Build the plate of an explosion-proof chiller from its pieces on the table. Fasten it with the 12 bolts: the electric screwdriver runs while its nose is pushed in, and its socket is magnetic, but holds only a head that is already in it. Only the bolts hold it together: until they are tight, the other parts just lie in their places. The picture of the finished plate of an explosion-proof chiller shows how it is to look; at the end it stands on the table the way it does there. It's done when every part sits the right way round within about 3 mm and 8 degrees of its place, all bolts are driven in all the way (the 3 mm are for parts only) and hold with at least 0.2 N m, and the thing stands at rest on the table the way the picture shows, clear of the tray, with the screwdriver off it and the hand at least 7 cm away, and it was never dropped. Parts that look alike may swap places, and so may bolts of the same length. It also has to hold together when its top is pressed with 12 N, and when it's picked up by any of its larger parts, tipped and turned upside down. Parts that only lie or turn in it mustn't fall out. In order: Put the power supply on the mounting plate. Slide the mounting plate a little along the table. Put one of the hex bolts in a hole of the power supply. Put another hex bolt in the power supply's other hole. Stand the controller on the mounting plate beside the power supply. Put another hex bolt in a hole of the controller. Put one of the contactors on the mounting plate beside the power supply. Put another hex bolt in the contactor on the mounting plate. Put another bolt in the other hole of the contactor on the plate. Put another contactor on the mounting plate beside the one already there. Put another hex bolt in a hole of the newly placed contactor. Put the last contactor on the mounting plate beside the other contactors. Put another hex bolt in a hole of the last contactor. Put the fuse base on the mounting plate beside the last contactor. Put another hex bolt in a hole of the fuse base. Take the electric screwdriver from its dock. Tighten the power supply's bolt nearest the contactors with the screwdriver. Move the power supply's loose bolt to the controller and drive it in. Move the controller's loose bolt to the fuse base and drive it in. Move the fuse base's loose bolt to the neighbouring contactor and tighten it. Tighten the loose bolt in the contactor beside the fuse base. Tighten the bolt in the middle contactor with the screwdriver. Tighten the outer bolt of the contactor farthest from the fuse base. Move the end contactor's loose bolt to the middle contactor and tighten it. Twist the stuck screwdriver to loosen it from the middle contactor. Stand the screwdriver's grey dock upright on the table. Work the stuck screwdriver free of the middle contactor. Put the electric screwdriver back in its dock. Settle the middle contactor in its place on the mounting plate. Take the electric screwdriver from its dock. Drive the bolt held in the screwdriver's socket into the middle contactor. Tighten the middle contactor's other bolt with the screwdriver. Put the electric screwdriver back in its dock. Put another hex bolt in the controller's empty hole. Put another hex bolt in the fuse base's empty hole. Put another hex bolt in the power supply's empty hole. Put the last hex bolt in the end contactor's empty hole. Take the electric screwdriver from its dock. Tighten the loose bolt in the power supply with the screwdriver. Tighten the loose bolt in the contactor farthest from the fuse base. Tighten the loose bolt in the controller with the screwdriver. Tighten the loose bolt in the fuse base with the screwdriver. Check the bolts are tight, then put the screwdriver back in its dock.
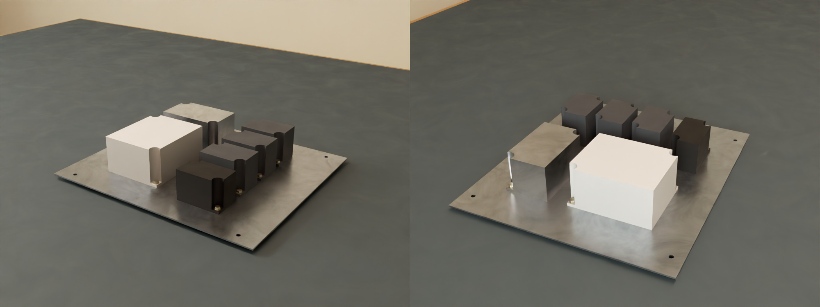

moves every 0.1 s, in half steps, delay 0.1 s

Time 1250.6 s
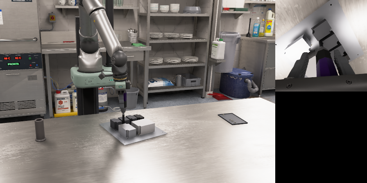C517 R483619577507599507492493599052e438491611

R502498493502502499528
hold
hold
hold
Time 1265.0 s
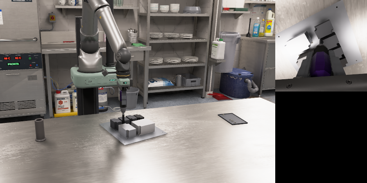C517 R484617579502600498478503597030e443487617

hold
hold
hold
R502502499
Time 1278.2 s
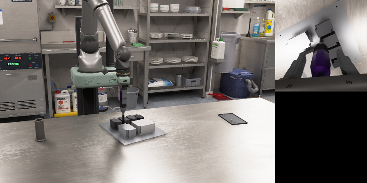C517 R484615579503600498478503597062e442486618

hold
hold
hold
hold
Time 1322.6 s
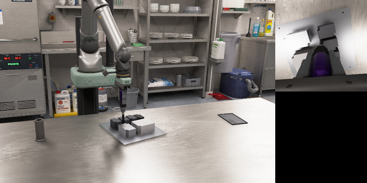C517 R483617580501600496458504591031e441487617

hold
hold
hold
hold
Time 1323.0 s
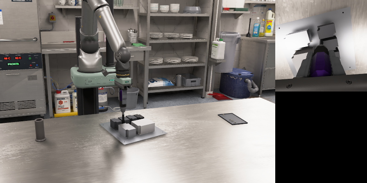C517 R483617580501600497458503591031e442487617

hold
hold
hold
R503500503
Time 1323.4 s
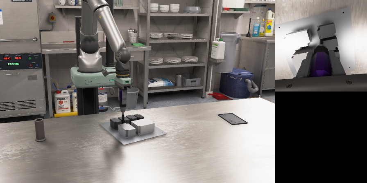C517 R483617580502600497458503591030e441487617

R502498506492498496500
R501500507489498496500
R502500506492500496500
R504502505492500496500
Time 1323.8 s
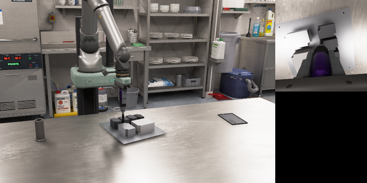C517 R483617581502600495458505590030e442486618

hold
hold
hold
hold
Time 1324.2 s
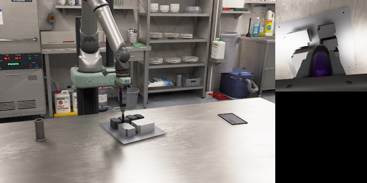C517 R483617581502600495458505590031e441486618

hold
hold
hold
hold
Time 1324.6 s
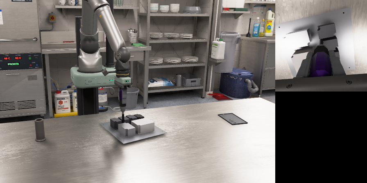C517 R483617581502600495458505590030e442486618

hold
hold
hold
hold
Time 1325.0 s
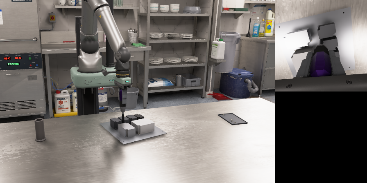C517 R483617581502600496458505590031e442486618

hold
hold
R503500503493500498500
R501500504489500496500
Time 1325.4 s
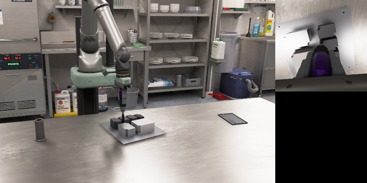C517 R483617581502600495458506590031e442486618

R501500507489500496500
R502500506487500498500
R502502506487500498500
R504502505
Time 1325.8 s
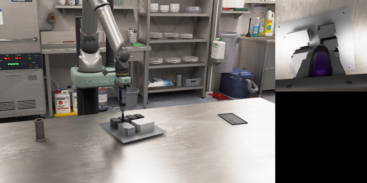C517 R483617582503600492458508590031e443485620

R504500502490500498500
R504500502
hold
hold
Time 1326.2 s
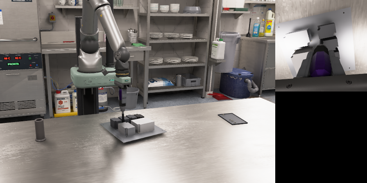C517 R483617582503600492458508590031e443485620

hold
hold
hold
hold
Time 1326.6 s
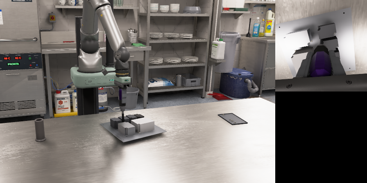C517 R483617583503600491458509590031e443484621

hold
hold
hold
hold
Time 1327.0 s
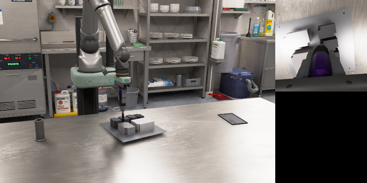C517 R483617583502600492458508590031e443484620

hold
hold
R503500500
hold
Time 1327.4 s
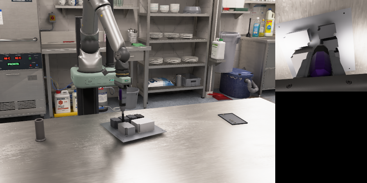C517 R483617583502600492458508590030e443484620

hold
hold
hold
hold
